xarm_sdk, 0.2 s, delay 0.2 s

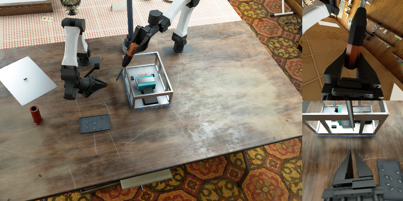R 355 -232 872, 2 78 -63, 98 9 15, 11. L 335 -94 1063, 66 -75 10, 75 64 -19, 34. Camera 1401 -410 2071, -58 25 -78, 29 95 9
right.set_servo_cartesian([354.5, -231.8, 871.8, 167.0, -49.8, 105.5])
right.set_gripper_position(120)
left.set_servo_cartesian([335.1, -93.6, 1063.2, -62.8, 77.7, -111.9])
left.set_gripper_position(383)

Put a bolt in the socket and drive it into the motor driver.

right.set_servo_cartesian([380.4, -250.9, 852.4, 166.7, -39.0, 113.6])
left.set_servo_cartesian([352.8, -17.1, 1067.2, -74.8, 83.3, -122.3])
left.set_gripper_position(270)
